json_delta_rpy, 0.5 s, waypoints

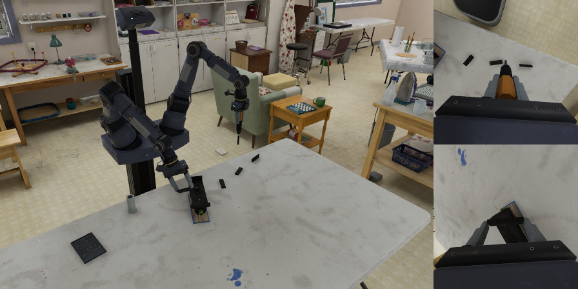R 611 -98 182, 43 19 -88, -71 -53 -46, 73. L 402 400 303, -1 0 -100, -25 97 1, 28. Base. Camera 1646 -680 1081, -70 52 -50, 59 81 1

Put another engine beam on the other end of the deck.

{"right": {"position": {"x": 18.7, "y": 55.9, "z": -3.8}, "rotation": {"roll": -33.0, "pitch": -6.7, "yaw": 15.2}, "grip": 0.54}, "left": {"position": {"x": -0.2, "y": 0.7, "z": 0.6}, "grip": 0.00}, "base": {"forward": 0.0, "left": 0.1, "turn_left": 0.0}}
